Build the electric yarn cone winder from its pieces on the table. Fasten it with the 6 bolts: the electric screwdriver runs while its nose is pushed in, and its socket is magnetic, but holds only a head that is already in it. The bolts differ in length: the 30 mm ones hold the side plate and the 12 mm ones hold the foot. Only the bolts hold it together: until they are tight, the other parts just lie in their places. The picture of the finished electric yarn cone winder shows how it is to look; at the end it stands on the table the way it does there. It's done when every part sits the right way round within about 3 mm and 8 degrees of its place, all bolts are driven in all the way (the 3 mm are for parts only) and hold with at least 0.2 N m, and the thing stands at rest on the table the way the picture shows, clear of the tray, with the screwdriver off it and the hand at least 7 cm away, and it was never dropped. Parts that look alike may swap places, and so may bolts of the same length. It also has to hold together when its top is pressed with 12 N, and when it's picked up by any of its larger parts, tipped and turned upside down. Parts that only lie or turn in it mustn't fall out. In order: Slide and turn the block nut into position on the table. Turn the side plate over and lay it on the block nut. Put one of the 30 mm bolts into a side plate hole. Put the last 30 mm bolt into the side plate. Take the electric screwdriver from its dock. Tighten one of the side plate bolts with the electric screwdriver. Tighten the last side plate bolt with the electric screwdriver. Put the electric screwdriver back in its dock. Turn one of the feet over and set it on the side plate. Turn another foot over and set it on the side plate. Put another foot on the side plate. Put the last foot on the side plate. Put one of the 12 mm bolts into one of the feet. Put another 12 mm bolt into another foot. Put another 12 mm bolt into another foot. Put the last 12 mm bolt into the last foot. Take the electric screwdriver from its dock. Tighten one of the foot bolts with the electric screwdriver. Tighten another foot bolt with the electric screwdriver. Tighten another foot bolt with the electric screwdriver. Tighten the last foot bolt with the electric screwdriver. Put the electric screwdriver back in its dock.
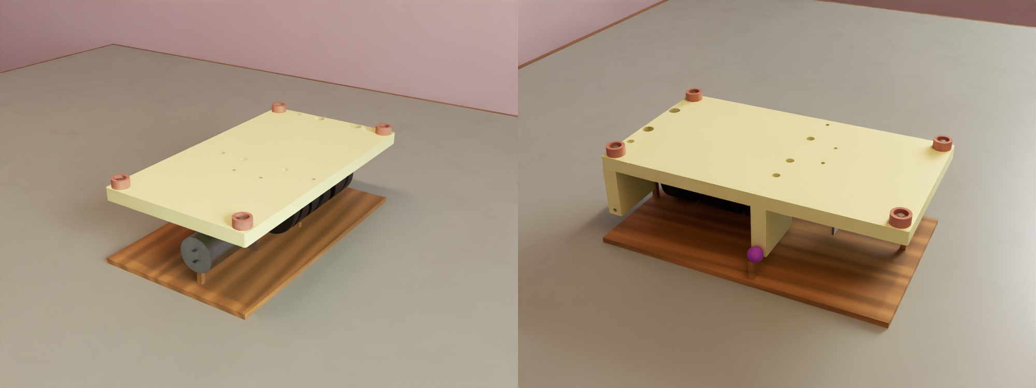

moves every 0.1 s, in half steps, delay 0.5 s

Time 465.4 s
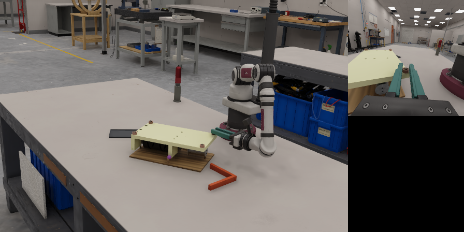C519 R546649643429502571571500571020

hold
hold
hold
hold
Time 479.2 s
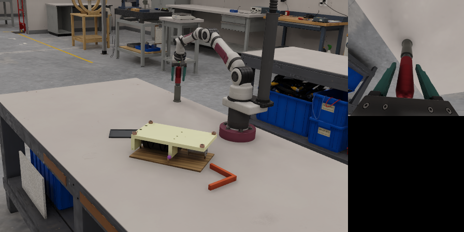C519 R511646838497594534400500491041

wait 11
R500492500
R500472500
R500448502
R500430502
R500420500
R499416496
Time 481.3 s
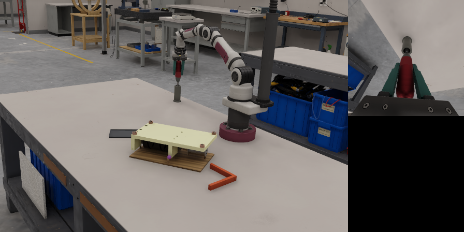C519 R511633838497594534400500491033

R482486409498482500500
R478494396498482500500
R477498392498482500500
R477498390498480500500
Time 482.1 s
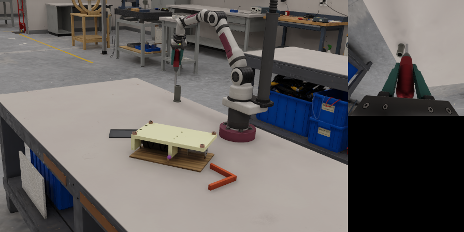C519 R505618809490594534404500473033

R479500391498480500500
R479500391498480500500
R477500392498480500500
R477500392496480499500
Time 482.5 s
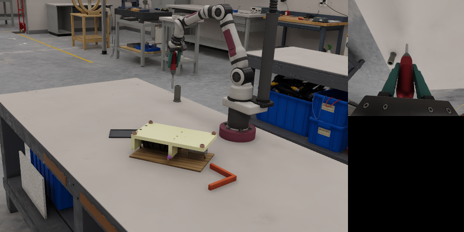C519 R501617787486594532409500459033

R479498391496480499500
R479496393498480500500
R479496393498480500500
R481498393498480500500
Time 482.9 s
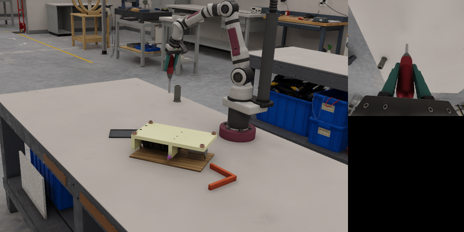C519 R497617768482594531414500449033

R481500391496480499500
R481502391496480499500
R479500391498480500500
R479502391498480500500
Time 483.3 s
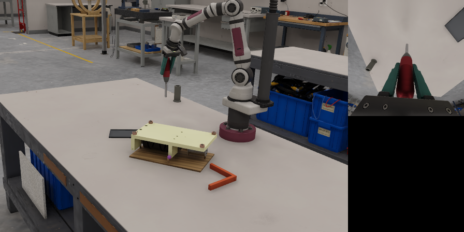C519 R492617746479594528422501437033

R479502393498478502500
R479498393496478501500
R479496391496480499500
R479498391498480500500
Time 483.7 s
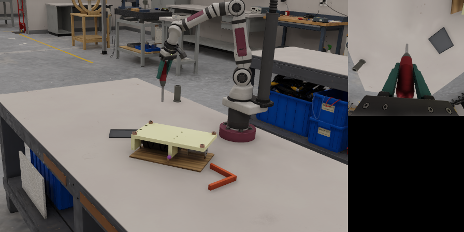C519 R488617724475594525431501427033

R478498395498480502500
R479498401498480500500
R482498409498482500500
R486500422498484500500
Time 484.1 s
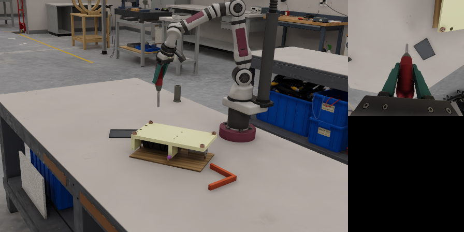C519 R483617700472594520443501418033

R490502441498488502500
R495502469
R498500489
hold
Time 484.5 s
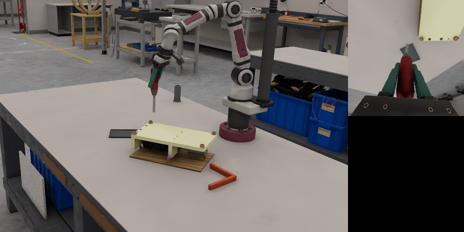C519 R480616683470594517453501412033

hold
hold
hold
hold
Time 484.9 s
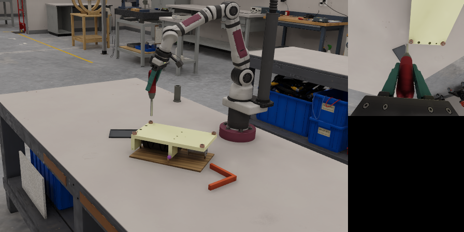C519 R478617675469594515458500409033

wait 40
R501498496
R505500485
R509502475
R512504470
R512506468
R509512475
R505518485
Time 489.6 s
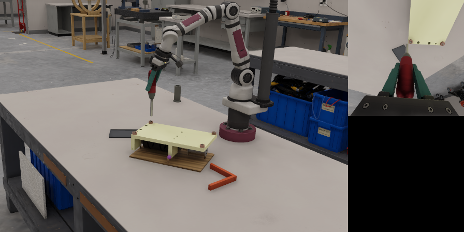C519 R478617674469594515458500409033

R501520492
R501514496
R500506498
hold
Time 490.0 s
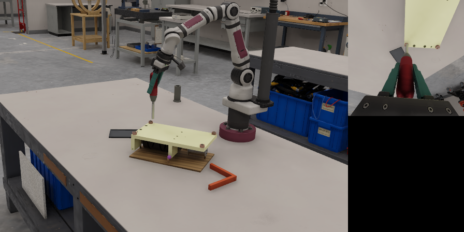C519 R480619668469594515458500409033

hold
hold
hold
hold
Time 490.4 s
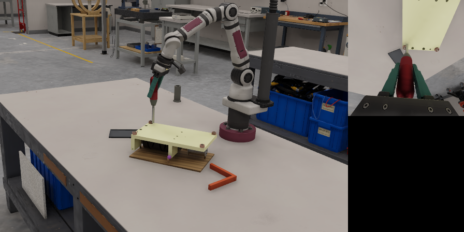C519 R481622667469594515458500409033

R500500502
hold
R500500502
R502500502
hold
R500498500
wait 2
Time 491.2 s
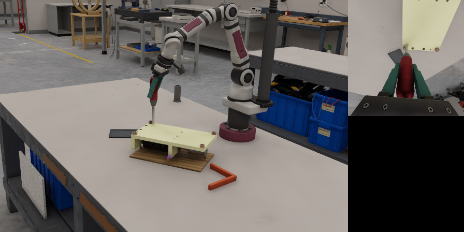C519 R481622667469594514458500409033

hold
hold
R498498502
R495498503
hold
R498498502
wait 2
